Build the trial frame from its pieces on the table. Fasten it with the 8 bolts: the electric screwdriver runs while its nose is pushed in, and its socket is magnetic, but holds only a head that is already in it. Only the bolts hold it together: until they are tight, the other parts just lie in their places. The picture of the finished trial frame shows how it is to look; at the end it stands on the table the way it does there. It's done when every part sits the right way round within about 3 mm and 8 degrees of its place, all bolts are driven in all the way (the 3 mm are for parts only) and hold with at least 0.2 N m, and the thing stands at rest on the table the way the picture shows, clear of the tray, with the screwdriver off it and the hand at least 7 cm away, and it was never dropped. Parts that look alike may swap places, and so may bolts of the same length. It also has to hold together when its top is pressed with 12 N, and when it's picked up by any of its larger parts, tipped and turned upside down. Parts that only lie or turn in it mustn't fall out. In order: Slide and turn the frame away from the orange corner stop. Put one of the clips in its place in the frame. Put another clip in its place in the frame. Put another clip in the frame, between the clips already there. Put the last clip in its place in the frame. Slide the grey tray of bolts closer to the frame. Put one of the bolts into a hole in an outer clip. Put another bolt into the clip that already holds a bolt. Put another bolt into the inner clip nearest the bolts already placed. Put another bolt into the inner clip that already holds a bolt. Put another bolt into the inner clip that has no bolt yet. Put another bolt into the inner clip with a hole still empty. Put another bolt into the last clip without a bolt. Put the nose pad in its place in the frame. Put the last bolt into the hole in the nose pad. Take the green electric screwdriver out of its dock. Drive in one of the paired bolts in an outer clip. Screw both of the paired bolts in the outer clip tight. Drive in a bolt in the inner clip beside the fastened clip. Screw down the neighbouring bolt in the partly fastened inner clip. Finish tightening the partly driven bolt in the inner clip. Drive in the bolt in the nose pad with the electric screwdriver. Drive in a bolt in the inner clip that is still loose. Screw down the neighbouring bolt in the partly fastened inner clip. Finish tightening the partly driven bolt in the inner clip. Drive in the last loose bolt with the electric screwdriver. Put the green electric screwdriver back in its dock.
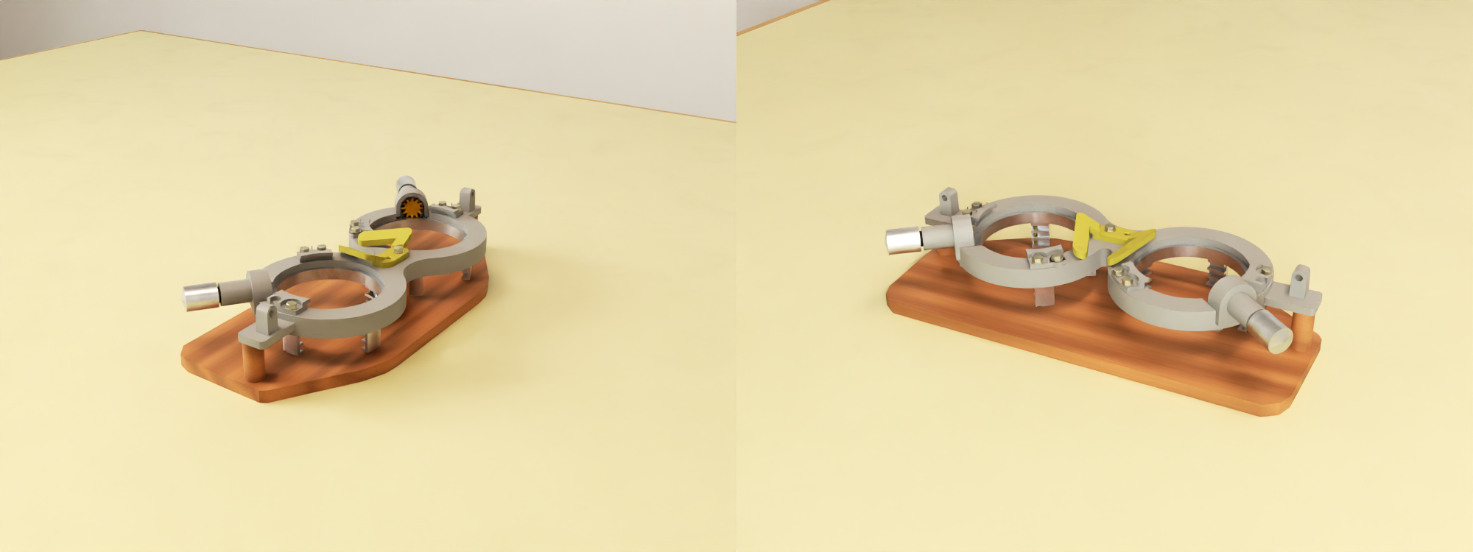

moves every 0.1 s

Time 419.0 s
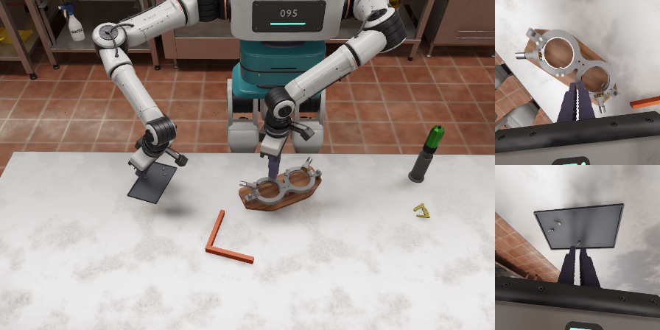C548 R423742459461589525446500416010e412656501 L524732449499600501463500407005e586631475

R500507500 L500503499500502500500
R500508500 L500503499500503500500
R499506500 L500502499500505500500
R499503500 L500501499500508500500
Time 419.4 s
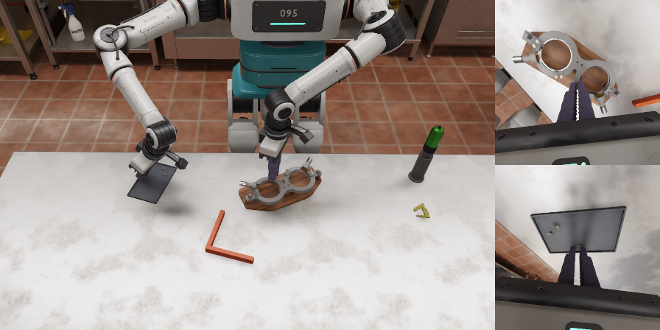C548 R423745459461588525446500416010e412657501 L524733448499600501457501410005e586632475

R500502500 L500501499500509500500
L500501499500509500500
L500502499500509500500
L500502499500508500500
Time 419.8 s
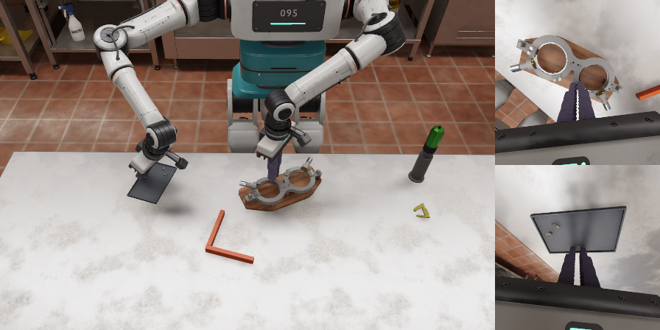C548 R423745459461588525446500416010e412657501 L523733448499600501445500416005e586633474

L500502499500505499500
L500502499500503499500
L499500500500502500500
hold
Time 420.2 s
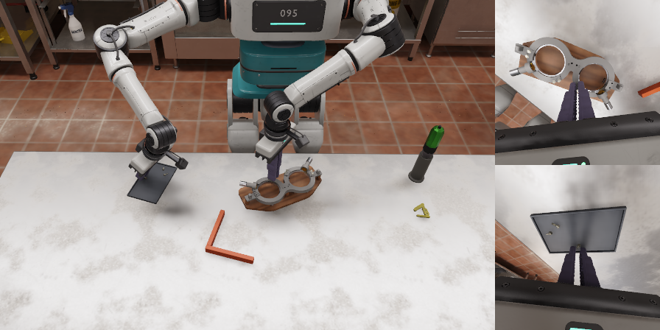C548 R423745459461588525446500416010e412657501 L523734448500600501442501419005e586634474

hold
R500501500500500500491 L500500500
hold
hold
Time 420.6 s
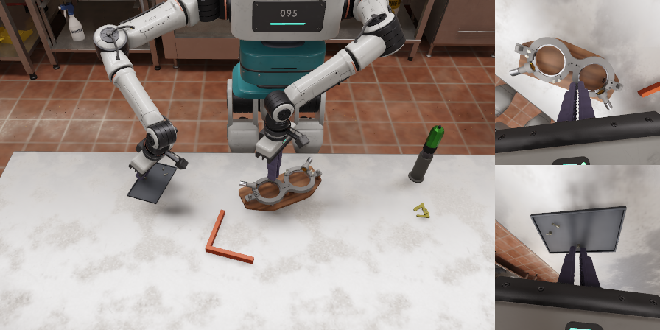C548 R423745459461588525446500416010e412657501 L523734448500600501442501419005e586634474

hold
hold
hold
hold
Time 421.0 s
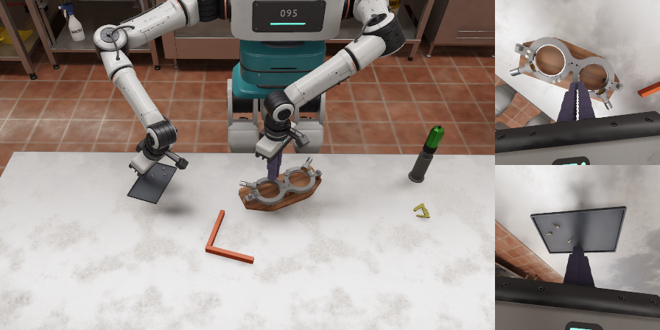C548 R423745459461588525446500416000e412657501 L523734448500600501442501419005e586634474

hold
hold
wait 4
L500501500
L500502500
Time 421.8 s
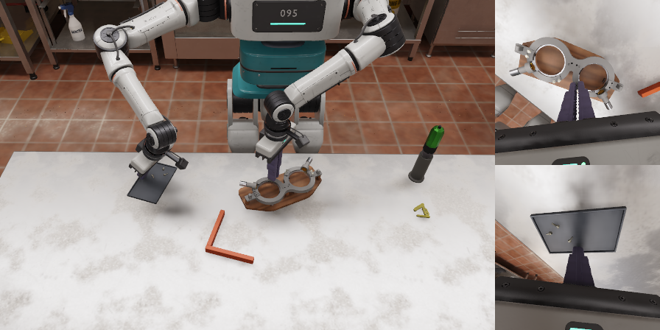C548 R423745459461588525446500416000e412657501 L523734448500600501442501419005e586634474

L500502500
L500502500
hold
hold
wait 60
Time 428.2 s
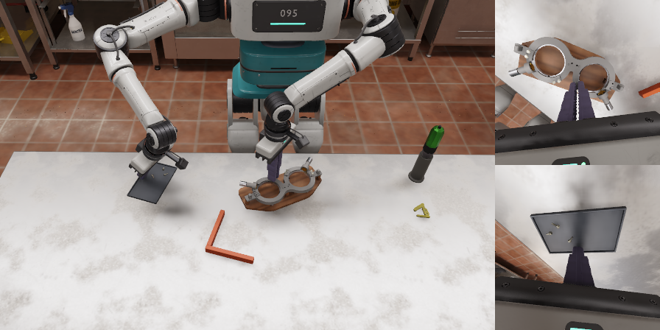C548 R423745459461588525446500416000e412657501 L523734448500600501442501419005e586634474

hold
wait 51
L500500500500500500515
L500500500500500500505
hold
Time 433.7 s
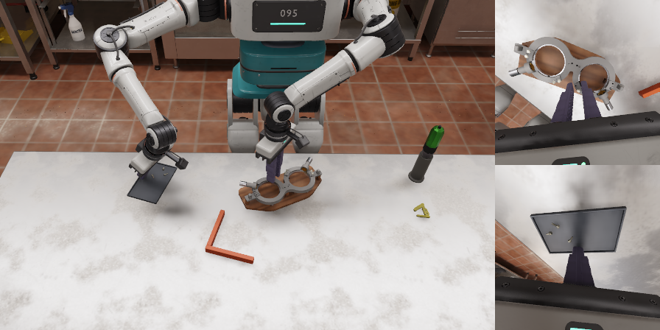C548 R423745459461588525446500416000e412657501 L523734448500600501442501419020e586634474

L500500499500500500497
L500500499500500500497
hold
L500500500500500500497
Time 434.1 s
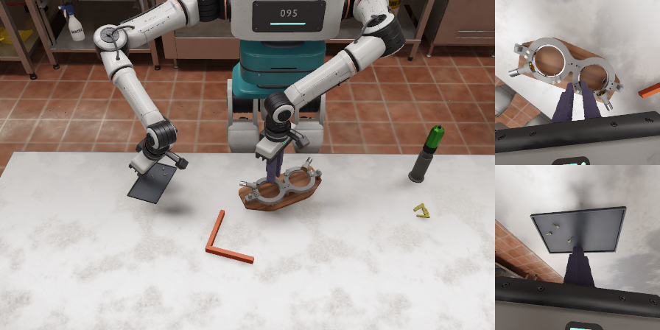C548 R423745459461588525446500416000e412657501 L524734448500600501442501419017e586634474

R500498501 L500499501500500500497
R501495501499502500514 L499497501
R501492500497506500509 L500493500
R501491499494510500500 L500490500500500500497
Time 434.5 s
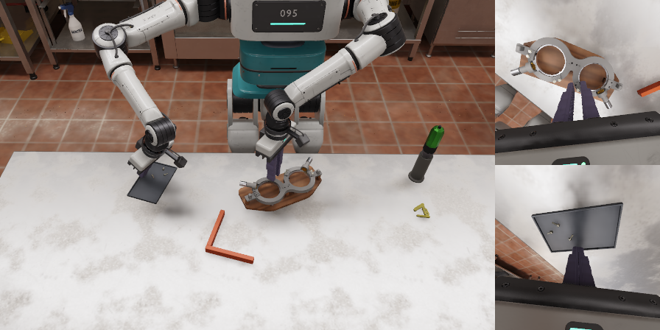C548 R423742459462589525441497420010e411656502 L524732448500600501442501419014e586633474

R502492500490517501500 L500489500
R503494500487523501500 L500490500
R503498499486527500500 L501491500
R504500499485530500500 L500494500500500500507
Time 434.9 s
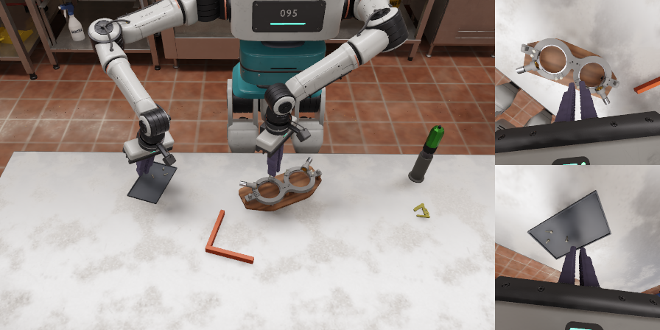C548 R424740459469593519416483448008e408655506 L524728448500600501442501419010e587631475

R504501499485531500500 L500497499
R504500499486531499500
R504500499487532498500e492496514 L500500500
R503501498487532497500
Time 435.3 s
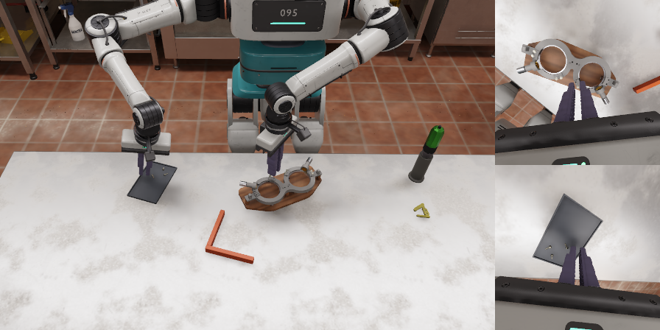C548 R426740458478597511402479497008e405655512 L524727448499600501442501419011e587630475

R503501498488532497500
R504501499489533496500
R504501499489533496500 L500500500500500500503
R504500499490533495500
